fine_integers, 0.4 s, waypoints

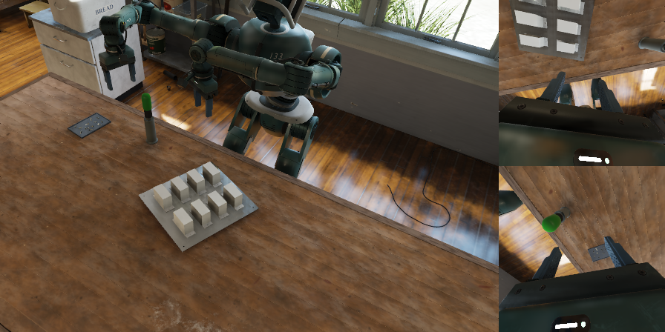R 409 -401 283, 1 0 -100, 96 -26 1, 82. L 372 -70 284, 0 0 -100, -41 -91 0, 60. Base. Camera 1295 606 1091, -65 -34 -68, -51 86 5
40902,-40050,28286,24935,19016,40,8162,37215,-6976,28371,-30686,6663,25,6044,0,0,0

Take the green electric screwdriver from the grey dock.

40902,-40052,28287,24930,19016,58,8162,37218,-6971,28473,-30725,6902,-38,6044,0,-945,0
